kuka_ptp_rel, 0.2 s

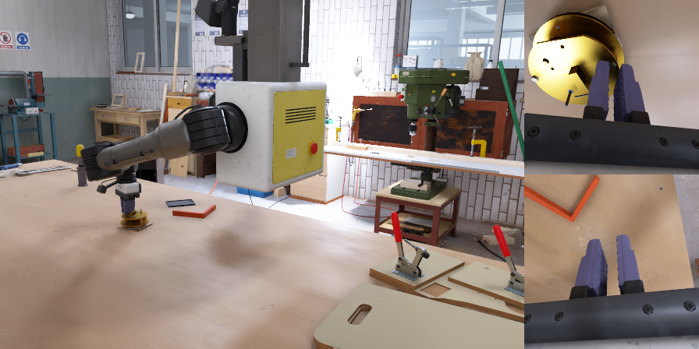R joints 73 58 -64 106 89 -105 66, 489 -331 261, -8 3 -100, -35 -94 0, 14. L joints 72 13 -89 66 75 -80 -51, 605 44 60, 0 0 -100, 97 -26 0, 10. Torso joints 315. Base. Camera -724 1059 557, 57 -79 -22, -81 -59 1

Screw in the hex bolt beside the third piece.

R: PTP_REL {A1 0.05, A2 -0.04, A3 0.00, A4 -0.11, A5 -0.03, A6 -0.03, A7 -0.08}
L: PTP_REL {A1 0.25, A2 0.10, A3 0.16, A4 0.24, A5 0.10, A6 -0.30, A7 0.27}
L: GRIP(8.4)
